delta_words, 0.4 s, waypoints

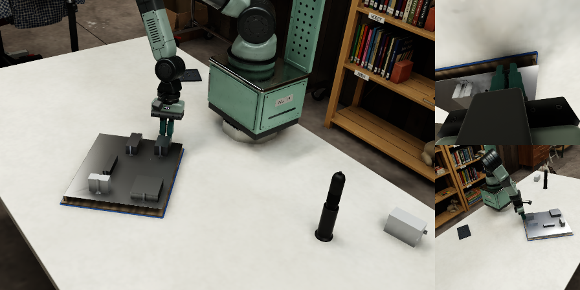R -100 889 1309, -3 97 -23, 99 0 -12, 10. Camera 1687, 4 57 82, 100 -7 0

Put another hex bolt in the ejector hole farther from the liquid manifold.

R left 3 up 34 away 10 tipaway 0 open 1
